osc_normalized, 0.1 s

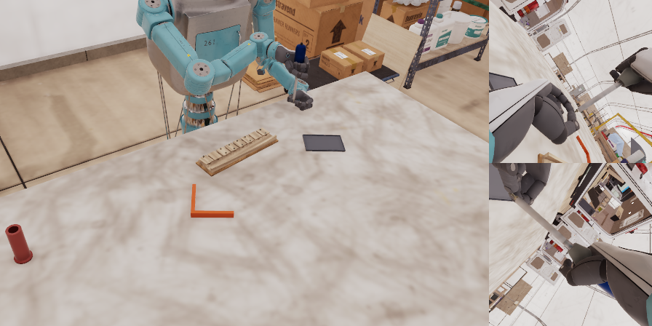R 532 92 291, 93 -37 -1, 37 93 2, 0, tips 36 63 103, 19 36 71, 6 34 70. L 481 111 137, 21 -95 24, -97 -22 -2, 0, tips 18 -40 106, 19 -53 108, 7 -44 69. Base. Camera 1548 -922 1060, -61 47 -64, 57 82 6

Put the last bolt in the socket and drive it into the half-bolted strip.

[0.000, 0.000, 0.000, 0.000, 0.000, 0.000, 1.00, 0.000, 0.000, 0.000, 0.000, 0.000, 0.000, 0.000, 0.000, 0.000, 0.001, 0.000, 0.006, 0.000, 0.000, 0.000, 0.99, 0.000, 0.000, 0.000, 0.000, 0.000, 0.000, 0.000, 0.000, 0.000, 0.000, 0.000, 0.000]
